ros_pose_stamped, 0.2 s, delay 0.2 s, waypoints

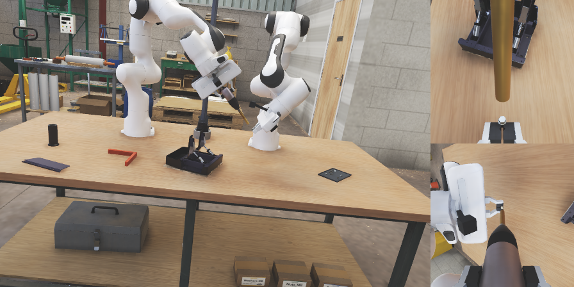R 447 98 338, 2 66 -75, -1 -75 -66, 37. L 451 239 192, -1 -64 -77, -100 2 0, 2. Camera 1781 46 527, -95 2 -30, -1 99 10
right_pose: {position: {x: 0.4475, y: 0.0980, z: 0.3380}, orientation: {x: -0.936, y: 0.009, z: -0.005, w: 0.352}}
right_gripper: {position: 0.0371}
left_pose: {position: {x: 0.4508, y: 0.2389, z: 0.1921}, orientation: {x: 0.657, y: -0.671, z: 0.240, w: 0.245}}
left_gripper: {position: 0.0018}

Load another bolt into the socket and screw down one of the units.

right_pose: {position: {x: 0.4488, y: 0.1046, z: 0.3318}, orientation: {x: -0.938, y: 0.006, z: -0.004, w: 0.347}}
right_gripper: {position: 0.0272}
left_pose: {position: {x: 0.4508, y: 0.2386, z: 0.1921}, orientation: {x: 0.660, y: -0.671, z: 0.237, w: 0.242}}
left_gripper: {position: 0.0000}
